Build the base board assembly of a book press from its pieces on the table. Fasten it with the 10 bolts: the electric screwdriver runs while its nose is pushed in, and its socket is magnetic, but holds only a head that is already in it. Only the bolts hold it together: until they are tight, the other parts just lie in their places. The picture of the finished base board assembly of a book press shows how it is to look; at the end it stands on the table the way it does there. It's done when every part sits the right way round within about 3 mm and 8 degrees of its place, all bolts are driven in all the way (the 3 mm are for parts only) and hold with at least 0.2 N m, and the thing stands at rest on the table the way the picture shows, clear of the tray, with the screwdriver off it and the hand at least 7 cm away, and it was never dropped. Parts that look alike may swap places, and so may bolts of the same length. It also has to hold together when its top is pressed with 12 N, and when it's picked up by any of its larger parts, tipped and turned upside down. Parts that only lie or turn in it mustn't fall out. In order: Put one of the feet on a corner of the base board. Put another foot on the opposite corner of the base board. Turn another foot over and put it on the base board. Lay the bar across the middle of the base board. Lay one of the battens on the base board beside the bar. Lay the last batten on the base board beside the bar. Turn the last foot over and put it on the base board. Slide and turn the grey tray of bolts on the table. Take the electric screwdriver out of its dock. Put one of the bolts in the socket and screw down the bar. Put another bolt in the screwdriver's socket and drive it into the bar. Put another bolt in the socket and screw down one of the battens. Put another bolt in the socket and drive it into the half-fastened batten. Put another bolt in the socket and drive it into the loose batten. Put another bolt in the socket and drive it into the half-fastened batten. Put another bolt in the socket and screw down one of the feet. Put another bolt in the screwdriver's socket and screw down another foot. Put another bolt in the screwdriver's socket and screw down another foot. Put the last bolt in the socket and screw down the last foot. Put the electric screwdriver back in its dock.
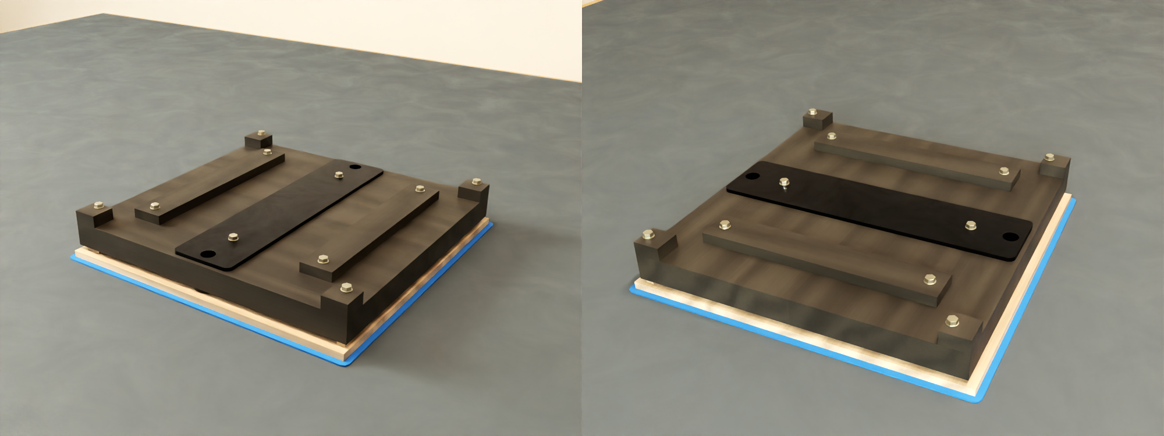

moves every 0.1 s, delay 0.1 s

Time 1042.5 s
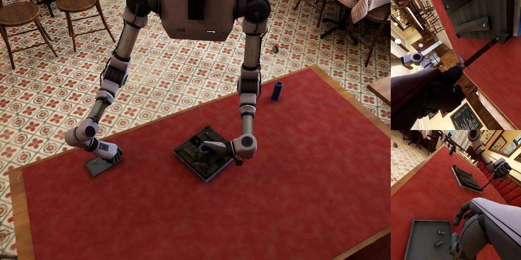C550 R403793448499600500600501507005t516532609i522561610m505543574r489540566l473538560e409725514 L498757416430511430568484429000t535436603i521461567m505462567r489467563l474469559e558735508

Li499494492m502492489r501492492l499490489
Li499494492m502492489r501491492l499490489
Li499494492m502492489r501491492l499490489
Li499494492m502492489r501492492l499490489
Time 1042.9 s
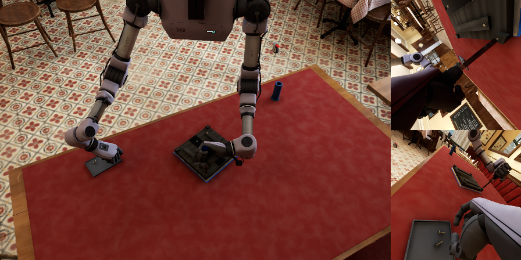C550 R403793448499600500600501507005t516532609i522561610m505543574r489540566l473538560e409725514 L498757416430512430568484429000t535436603i521461567m505462567r489467563l474469559e558735508

Li499494492m502492489r501492492l499490489
Li499494492m502492489r501492492l499490489
L501504503i499494492m502492488r501492492l499490489
Li499494492m502492489r501492492l499490489
